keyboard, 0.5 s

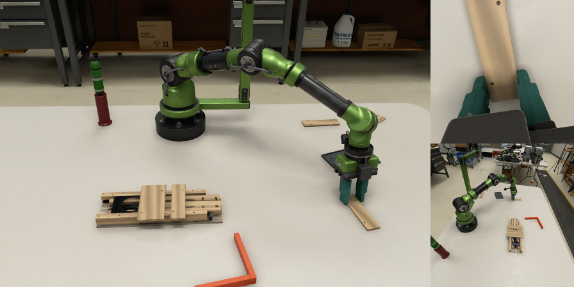R 364 709 804, 4 99 -14, -97 0 -24, 35. Camera 723, 0 56 83, 100 0 0

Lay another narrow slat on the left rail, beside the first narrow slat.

> a29 f1 w34 z14
